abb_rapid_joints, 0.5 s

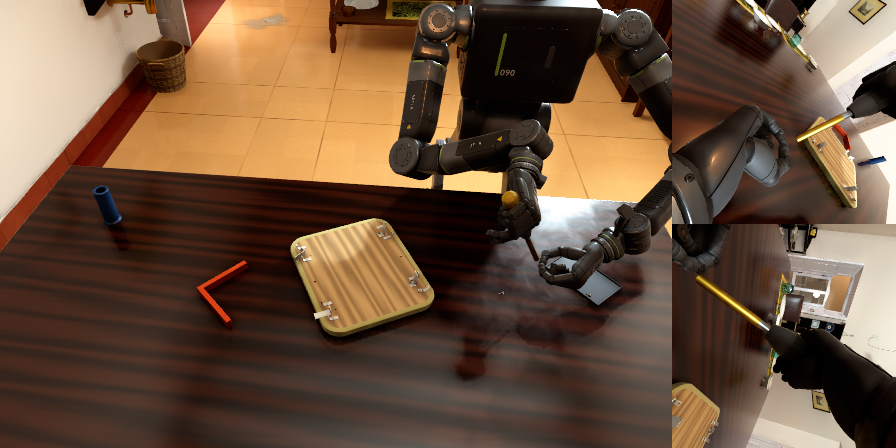R joints 42 9 -48 106 -22 -93 -11, 549 -104 230, 47 -70 -54, 85 52 7, 0, tips 16 58 117, 24 47 123, 5 41 119, -10 39 73, -22 37 70. L joints 44 38 -67 85 126 -19 15, 499 17 106, -18 -96 -23, -97 14 20, 0, tips 18 -40 105, 19 -51 108, 7 -44 65, -10 -42 58, -22 -41 53. Torso joints 307. Base. Camera 1300 -330 943, -73 -8 -68, -11 99 -1
T_ROB_R: MoveAbsJ [42.1,8.6,-47.5,106.3,-22.4,-93.2,-10.9], vmax, fine, tool0;
T_ROB_R: g_MoveTo 0.0;
T_ROB_R: Set_thumb [15.6,58.3,117.3];
T_ROB_R: Set_index [23.7,47.0,122.9];
T_ROB_R: Set_middle [4.9,41.1,118.7];
T_ROB_R: Set_ring [-9.9,38.7,73.1];
T_ROB_R: Set_little [-21.9,36.8,70.2];
T_ROB_L: MoveAbsJ [44.1,38.0,-67.4,85.1,126.1,-19.4,14.8], vmax, fine, tool0;
T_ROB_L: g_MoveTo 0.0;
T_ROB_L: Set_thumb [17.6,-40.2,104.9];
T_ROB_L: Set_index [19.4,-51.0,107.6];
T_ROB_L: Set_middle [6.8,-44.3,64.9];
T_ROB_L: Set_ring [-9.8,-42.2,57.7];
T_ROB_L: Set_little [-21.6,-40.7,52.5];
Set_torso [307.5];
Set_base [0.0,0.0,0.0];

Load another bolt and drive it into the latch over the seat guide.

T_ROB_R: MoveAbsJ [42.1,8.4,-47.3,106.4,-22.2,-93.5,-11.0], vmax, fine, tool0;
T_ROB_R: Set_thumb [21.7,65.4,113.0];
T_ROB_R: Set_index [19.9,38.0,118.8];
T_ROB_R: Set_middle [5.0,42.3,119.5];
T_ROB_R: Set_ring [-9.9,40.6,65.7];
T_ROB_R: Set_little [-20.9,39.0,59.7];
T_ROB_L: g_MoveTo 0.4;
T_ROB_L: Set_thumb [17.7,-42.5,103.9];
T_ROB_L: Set_index [20.0,-47.8,106.0];
T_ROB_L: Set_middle [6.8,-44.3,65.5];
T_ROB_L: Set_ring [-9.9,-42.2,57.4];
T_ROB_L: Set_little [-21.3,-40.7,52.6];
